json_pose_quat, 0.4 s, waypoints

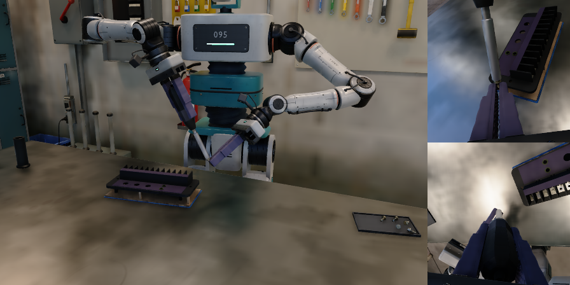R 469 -17 257, -5 43 -90, -53 -78 -34, 33. L 457 59 117, 52 -62 -59, -83 -52 -19, 4. Base. Camera 1460 332 495, -92 -25 -29, -26 97 0
{"right": {"position": [0.469, -0.017, 0.257], "rotation": [0.205, -0.939, 0.264, 0.084], "gripper": 0.033}, "left": {"position": [0.457, 0.059, 0.117], "rotation": [0.140, 0.757, -0.470, 0.431], "gripper": 0.004}, "base": [0.000, 0.000, 0.000]}

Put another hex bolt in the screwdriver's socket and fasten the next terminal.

{"right": {"position": [0.468, -0.017, 0.256], "rotation": [0.221, -0.975, 0.019, 0.029], "gripper": 0.000}, "left": {"position": [0.457, 0.058, 0.119], "rotation": [0.142, 0.756, -0.470, 0.434], "gripper": 0.000}}
